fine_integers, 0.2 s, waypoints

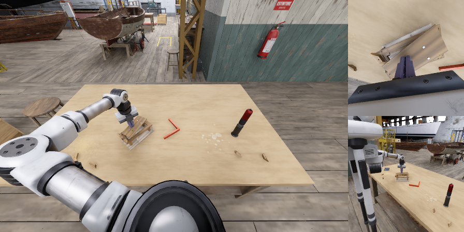R 714 265 117, 0 0 -100, 63 -78 0, 3. Base. Head 0 46. Camera 251 0 680, 69 0 -72, 0 -100 0
71390,26533,11675,29570,10527,-58,261,0,0,0,-11,8041

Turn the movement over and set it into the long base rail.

71382,26522,11743,29587,10460,-57,25,-3,-4,0,-17,8049
